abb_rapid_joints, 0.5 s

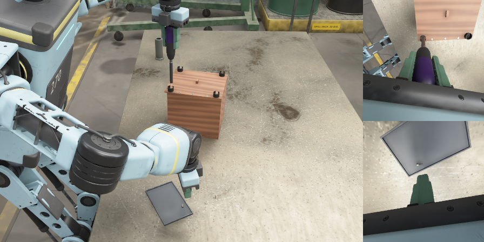R joints 99 38 -111 95 -101 62 -133, 485 -203 55, 4 3 -100, -25 97 2, 0. L joints 117 41 -81 111 -77 102 -46, 423 173 363, 0 0 -100, 88 -47 1, 30. Torso joints 472. Base. Camera 485 -937 881, -2 80 -60, 100 2 0
T_ROB_R: MoveAbsJ [99.1,37.8,-111.0,94.6,-101.3,62.0,-133.3], vmax, fine, tool0;
T_ROB_R: g_MoveTo 0.0;
T_ROB_L: MoveAbsJ [117.4,41.2,-80.6,111.4,-77.2,101.6,-46.1], vmax, fine, tool0;
T_ROB_L: g_MoveTo 30.2;
Set_torso [471.9];
Set_base [0.0,0.0,0.0];

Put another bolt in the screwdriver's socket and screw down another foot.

T_ROB_R: MoveAbsJ [97.8,37.2,-112.3,92.9,-103.0,60.4,-135.2], vmax, fine, tool0;
T_ROB_R: g_MoveTo 0.3;
T_ROB_L: MoveAbsJ [117.4,41.2,-80.6,111.3,-77.2,101.6,-46.1], vmax, fine, tool0;
T_ROB_L: g_MoveTo 0.3;
Set_base [0.0,-0.1,0.0];
